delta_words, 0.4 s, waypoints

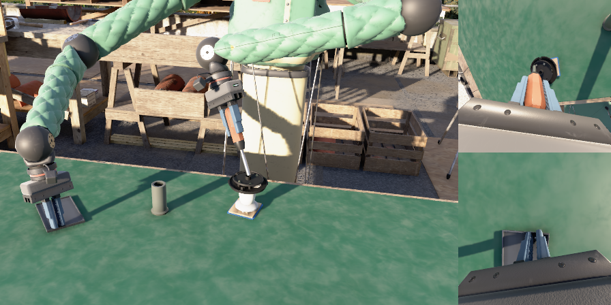R -421 649 945, 20 96 -21, -66 -3 -75, 9. L 27 436 1078, 31 87 -40, -55 50 67, 29. Base. Camera 668, 1 42 91, 100 -3 0

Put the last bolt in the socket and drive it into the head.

R right 0 close 9 L up 1 tipaway 0 close 29 B500500500
